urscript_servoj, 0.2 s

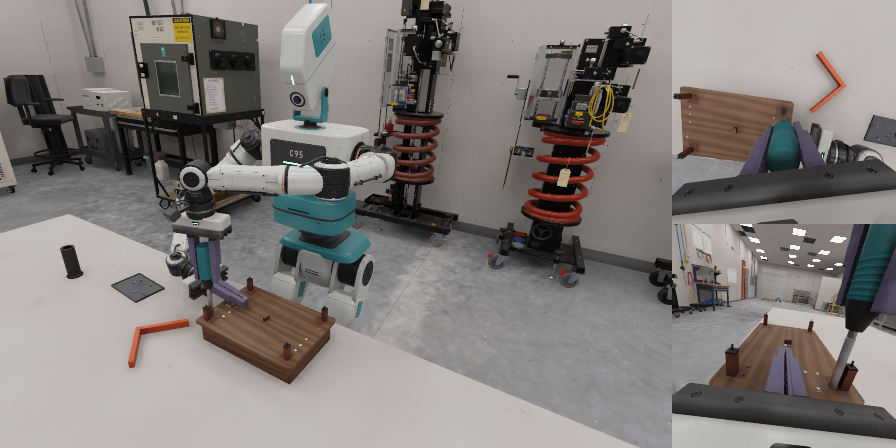R joints 39 36 -68 80 -34 46 -105, 450 26 82, 3 99 -14, 100 -3 0, 2. L joints 95 3 -92 65 -86 91 76, 522 -16 190, 1 0 -100, 26 -97 1, 37. Torso joints 352. Base. Camera 1070 628 687, -81 -42 -40, -48 88 4
servoj([0.6823, 0.6221, -1.1823, 1.3964, -0.5876, 0.8078, -1.8301]) # right
rq_move(251) # right
servoj([1.6567, 0.0558, -1.6009, 1.1268, -1.4925, 1.5805, 1.3325]) # left
rq_move(181) # left
set_torso([0.352])
set_base([0.000, 0.000, 0.0000])

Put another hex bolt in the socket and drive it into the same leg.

servoj([0.6755, 0.5986, -1.1811, 1.3624, -0.5909, 0.8146, -1.8448]) # right
rq_move(250) # right
servoj([1.6509, 0.0558, -1.6041, 1.1255, -1.4947, 1.5754, 1.3302]) # left
rq_move(255) # left
set_base([0.000, 0.000, -0.0003])
